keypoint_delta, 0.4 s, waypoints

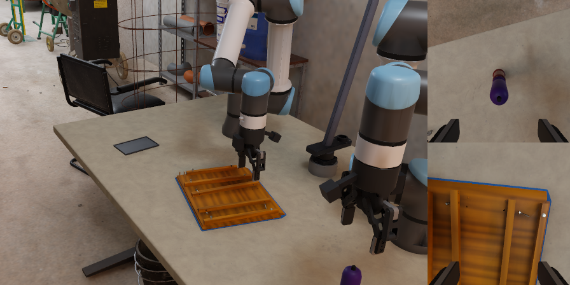R 131 663 1224, 0 100 1, 41 1 -91, 83. L 284 487 680, 0 100 0, -32 0 95, 83. Camera 1547, 2 43 90, 100 -4 0

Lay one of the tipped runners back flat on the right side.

R501497483513502499492500500 L500500500
